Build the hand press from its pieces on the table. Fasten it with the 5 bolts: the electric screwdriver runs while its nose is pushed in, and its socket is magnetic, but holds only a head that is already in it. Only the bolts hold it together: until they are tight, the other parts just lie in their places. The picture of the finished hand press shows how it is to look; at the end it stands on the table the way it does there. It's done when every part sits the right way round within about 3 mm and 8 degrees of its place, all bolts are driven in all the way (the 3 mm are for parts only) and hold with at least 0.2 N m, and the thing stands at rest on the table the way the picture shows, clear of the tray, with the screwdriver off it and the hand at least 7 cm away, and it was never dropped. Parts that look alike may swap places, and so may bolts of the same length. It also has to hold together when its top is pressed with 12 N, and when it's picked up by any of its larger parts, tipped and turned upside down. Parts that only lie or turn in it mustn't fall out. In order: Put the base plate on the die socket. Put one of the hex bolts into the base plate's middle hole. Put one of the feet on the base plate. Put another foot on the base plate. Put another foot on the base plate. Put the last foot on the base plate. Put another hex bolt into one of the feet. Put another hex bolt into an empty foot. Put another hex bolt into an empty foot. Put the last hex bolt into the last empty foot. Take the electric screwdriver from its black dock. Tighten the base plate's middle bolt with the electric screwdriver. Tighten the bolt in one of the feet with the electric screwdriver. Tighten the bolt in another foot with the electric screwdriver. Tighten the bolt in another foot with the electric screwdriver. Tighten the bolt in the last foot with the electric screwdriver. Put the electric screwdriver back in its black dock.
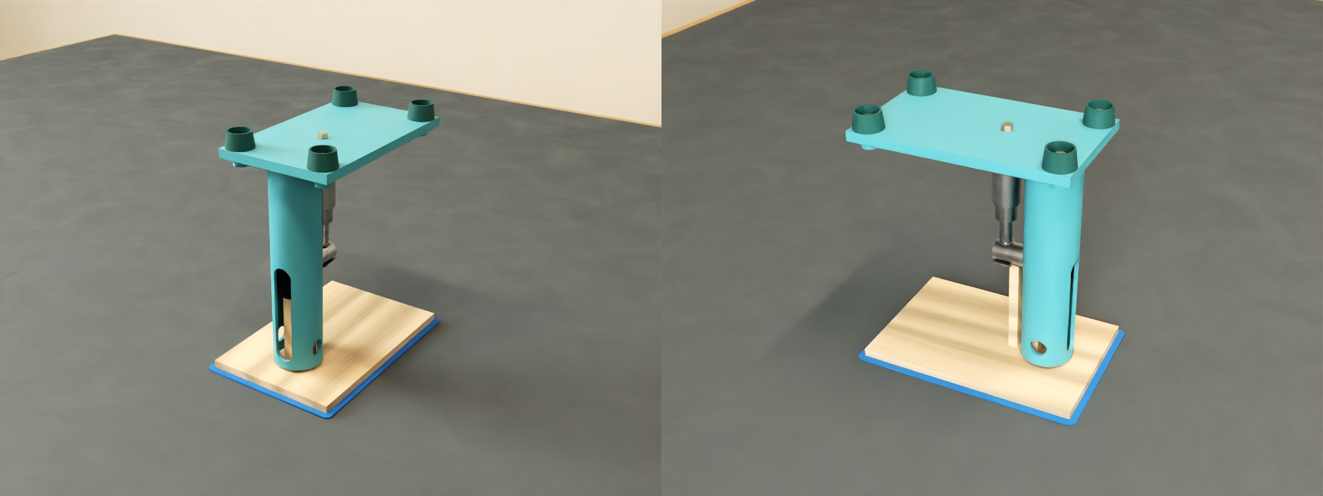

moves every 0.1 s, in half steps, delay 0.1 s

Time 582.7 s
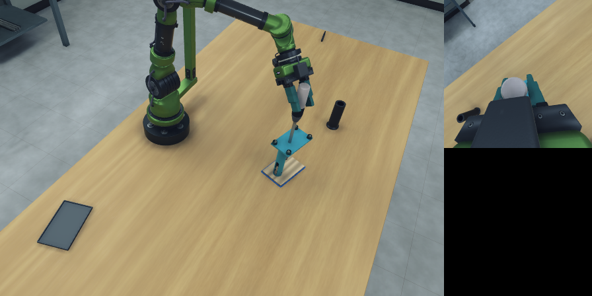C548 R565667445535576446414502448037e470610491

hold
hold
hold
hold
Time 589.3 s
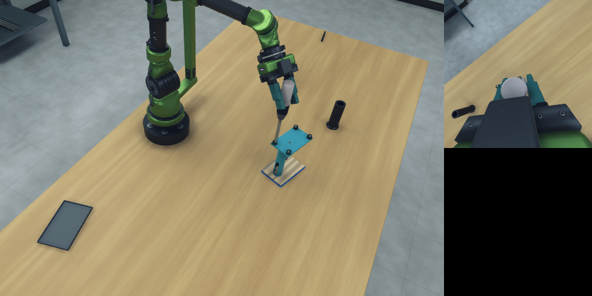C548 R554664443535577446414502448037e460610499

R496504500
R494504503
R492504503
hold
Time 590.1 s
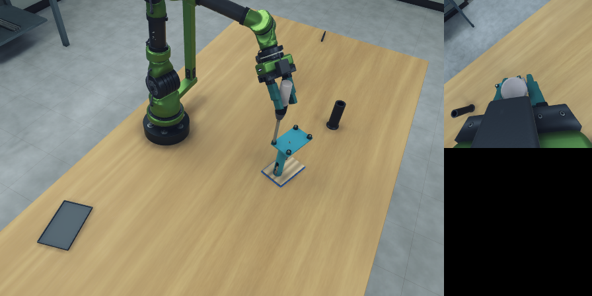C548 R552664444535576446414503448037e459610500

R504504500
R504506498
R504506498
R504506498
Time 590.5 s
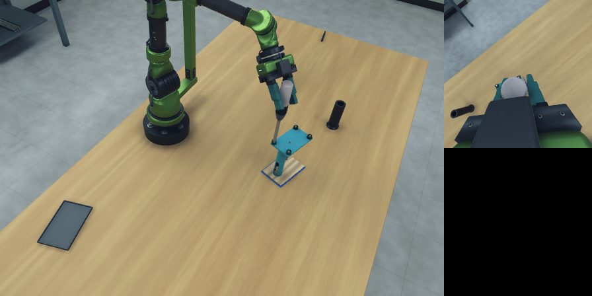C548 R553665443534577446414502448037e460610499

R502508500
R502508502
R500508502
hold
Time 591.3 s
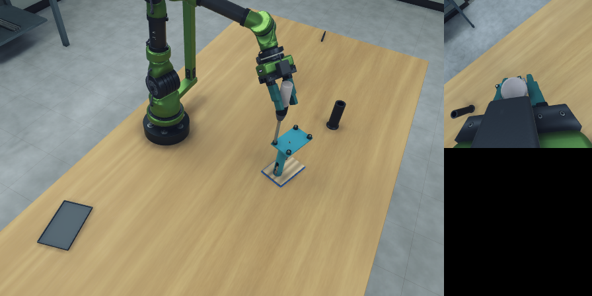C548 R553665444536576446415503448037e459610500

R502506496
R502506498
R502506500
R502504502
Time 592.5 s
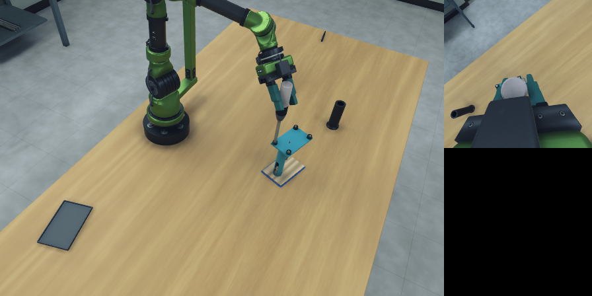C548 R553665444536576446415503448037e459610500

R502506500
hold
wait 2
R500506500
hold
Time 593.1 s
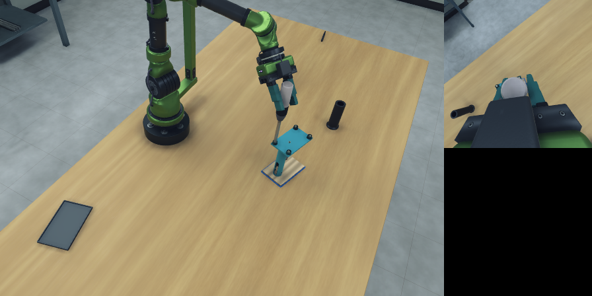C548 R553665443535576446414503448037e460610499

hold
R500506500
hold
hold
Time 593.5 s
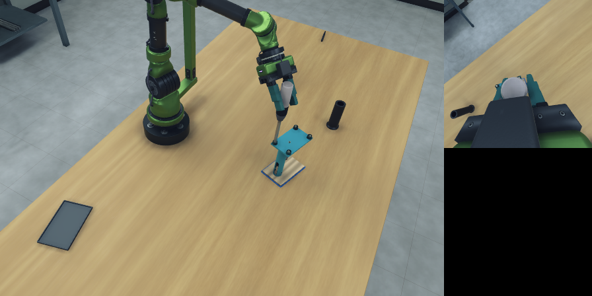C548 R553665444535576446414502448037e460610499

hold
R500506498
hold
R500508498
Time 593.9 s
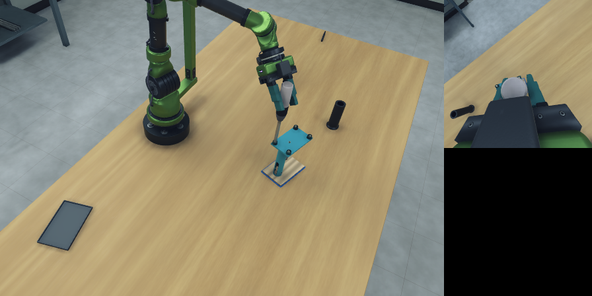C548 R553665443535576446414503448037e460610499

hold
hold
R500506500
hold
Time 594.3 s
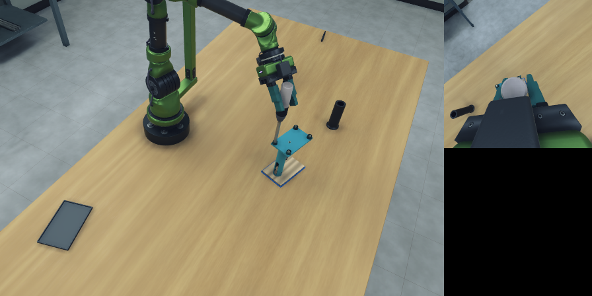C548 R553666443535577446414503448037e460610499

hold
hold
hold
R498508500
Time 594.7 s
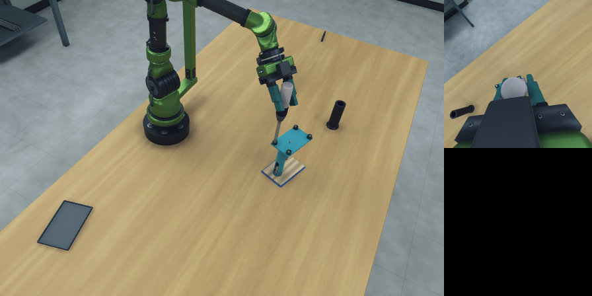C548 R553666443535576446414503448037e460610499

hold
hold
R500508500
hold
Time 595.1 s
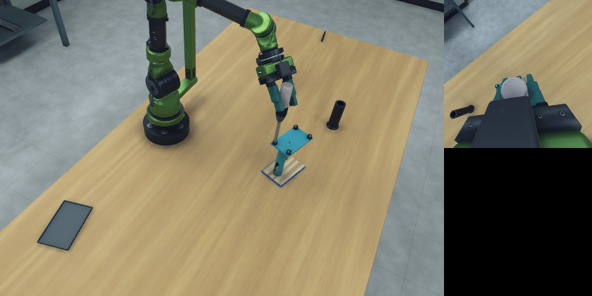C548 R553666444535576446414503448037e460610499

hold
hold
R500508498
hold
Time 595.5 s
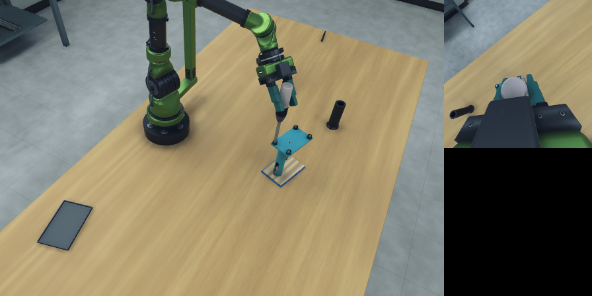C548 R553666444535576446414503448037e460610499

hold
hold
R500508500
hold
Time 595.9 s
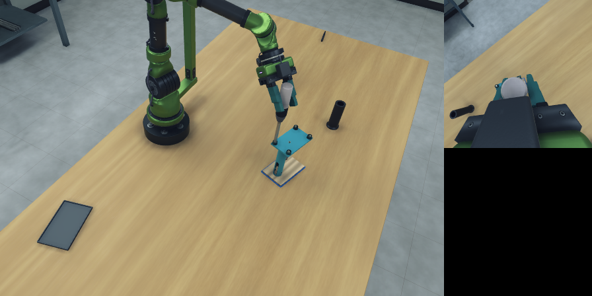C548 R553666443535576446414503448037e460610499

hold
hold
R500508498
hold
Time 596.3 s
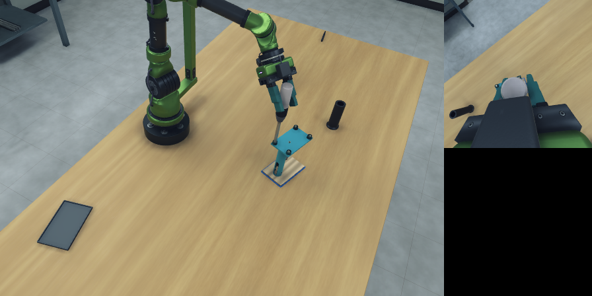C548 R553666444535576446415502448037e460610499

hold
R500508500
hold
hold
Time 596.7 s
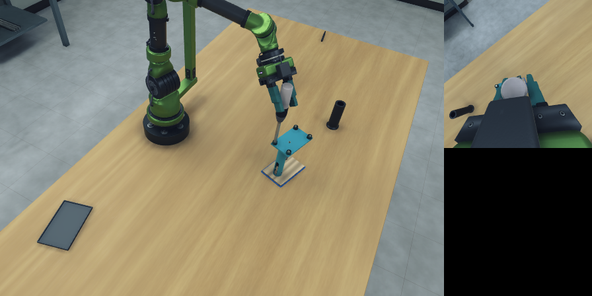C548 R553667444535576446414502448037e460610499

hold
hold
hold
hold
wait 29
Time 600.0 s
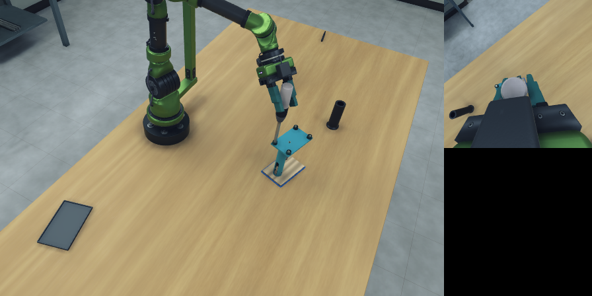C548 R553667444535576446414502448037e460610499

hold
hold
hold
hold
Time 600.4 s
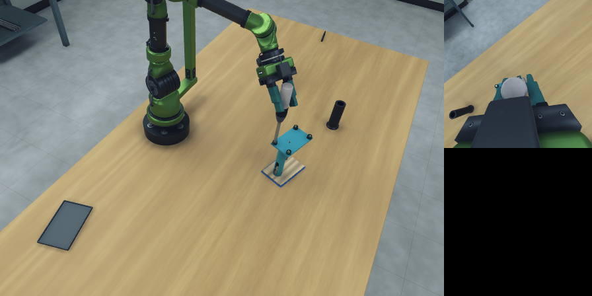C548 R553667444535576446414502448037e460610499

hold
hold
hold
hold
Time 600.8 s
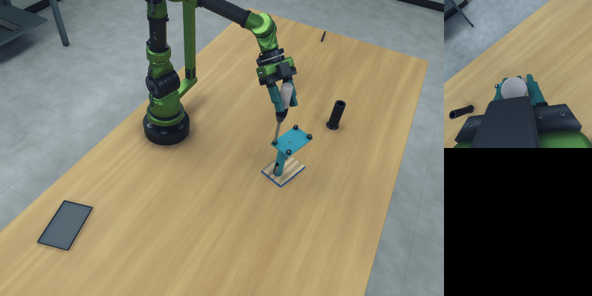C548 R553667444535576446414502448037e460610499

hold
hold
hold
hold
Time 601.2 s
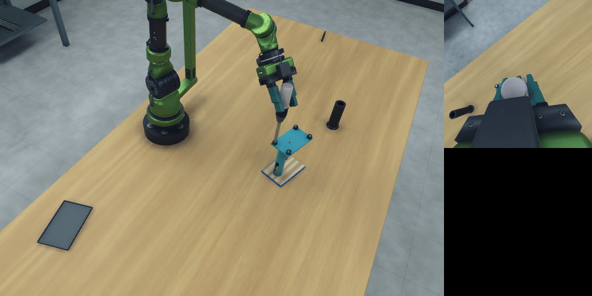C548 R553667444535576446414502448037e460610499

hold
hold
hold
hold
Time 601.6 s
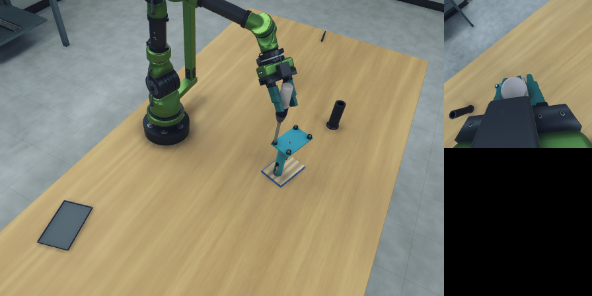C548 R553667444535576446414502448037e460610499

hold
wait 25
R500504500
R500494500
R500482500
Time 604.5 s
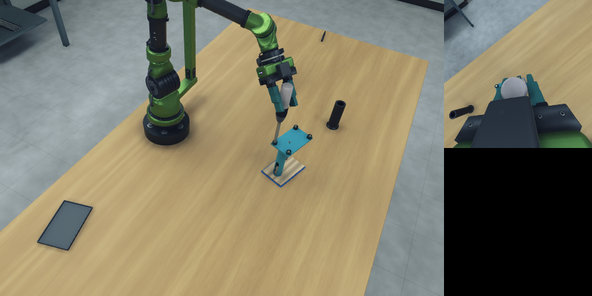C548 R553666444535576446414502448037e460610499

R500472500
R502464498
R507478493
R514492486
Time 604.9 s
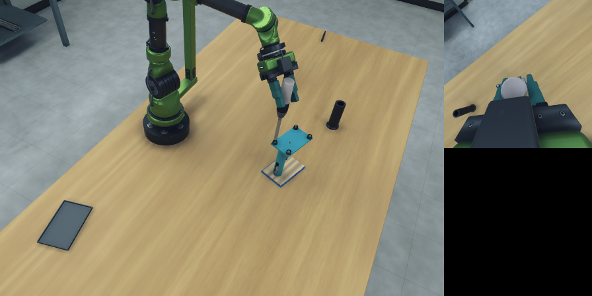C548 R554661443535577446414502448037e460610499

R523498475
R530500464
R533502460
R532504466
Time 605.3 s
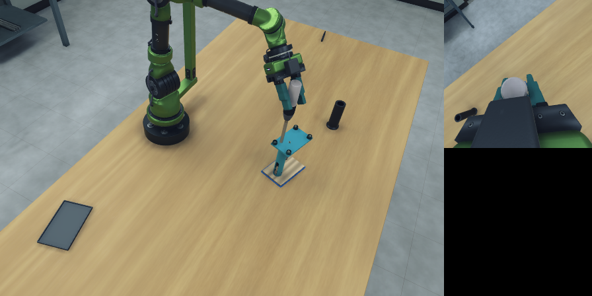C548 R559661437534577446414502449037e467610492

R520508479
R509510493
hold
R500500500
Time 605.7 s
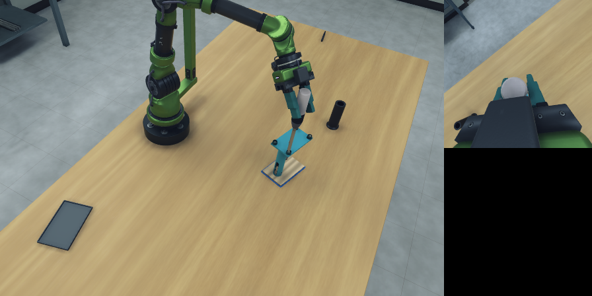C548 R563663433535577446414502448037e469610489

hold
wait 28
R500500502
R500502502
R500502500
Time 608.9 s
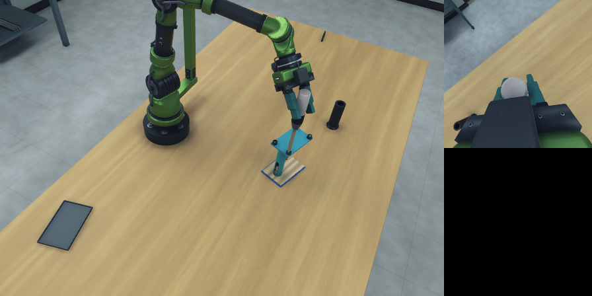C548 R563663433535577446414502448037e469610489

R500502500
R500504500
hold
hold
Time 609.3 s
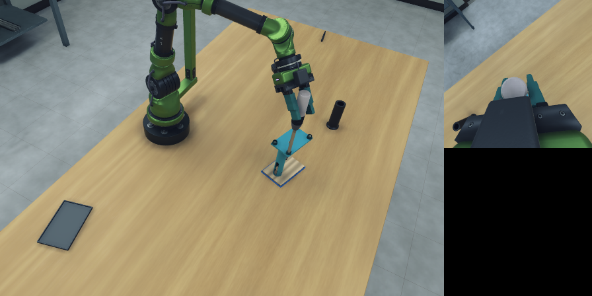C548 R563664433535577446414502448037e470610489

R502500502
R502500504
R503500506
hold
